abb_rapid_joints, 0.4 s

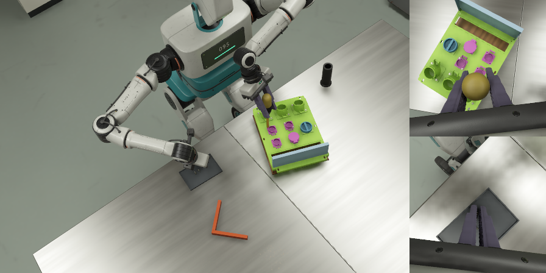R joints 81 76 -84 112 -73 87 -89, 349 -303 18, -19 29 -94, 83 56 0, 6. L joints 131 6 -106 104 -73 78 -74, 419 -6 175, 37 10 -93, 26 -97 0, 35. Torso joints 223. Base. Camera 1211 -631 1663, -49 21 -85, 58 80 -14
T_ROB_R: MoveAbsJ [80.7,75.8,-84.3,111.7,-73.2,87.2,-89.1], vmax, fine, tool0;
T_ROB_R: g_MoveTo 6.2;
T_ROB_L: MoveAbsJ [131.4,6.5,-105.8,103.8,-73.2,78.4,-74.2], vmax, fine, tool0;
T_ROB_L: g_MoveTo 34.8;
Set_torso [223.0];
Set_base [0.0,0.0,0.0];

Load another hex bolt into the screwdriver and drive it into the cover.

T_ROB_R: MoveAbsJ [80.8,75.2,-84.5,111.7,-73.3,87.1,-88.6], vmax, fine, tool0;
T_ROB_R: g_MoveTo 0.0;
T_ROB_L: MoveAbsJ [130.8,6.2,-106.4,104.5,-74.0,77.6,-73.3], vmax, fine, tool0;
T_ROB_L: g_MoveTo 23.7;
Set_torso [228.0];
Set_base [0.0,0.1,0.0];
